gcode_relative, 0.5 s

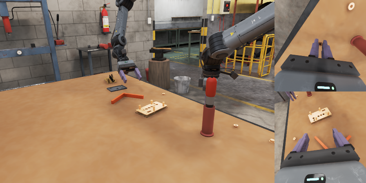R 330 -185 113, 5 82 -57, 100 -6 0, 80. L 171 202 56, 0 0 -100, 82 57 0, 15. Base. Camera 819 714 400, -47 -82 -33, -86 51 -4

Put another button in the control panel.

T2 G91 G1 X71.6 Y-68.6 Z15.7 A0.4 B0.2 C23.9 S13.5
